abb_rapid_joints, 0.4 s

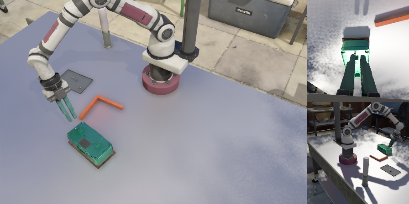R joints 31 42 89 7 68 -138, 410 -143 104, 10 38 -92, -95 30 2, 10. Camera 783 442 936, -54 -34 -77, -52 86 -1
MoveAbsJ [31.3,42.3,89.5,7.5,68.4,-138.4], vmax, fine, tool0;
g_MoveTo 10.0;

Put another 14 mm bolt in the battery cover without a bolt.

MoveAbsJ [37.6,37.4,95.8,1.6,64.9,-115.6], vmax, fine, tool0;
g_MoveTo 1.1;
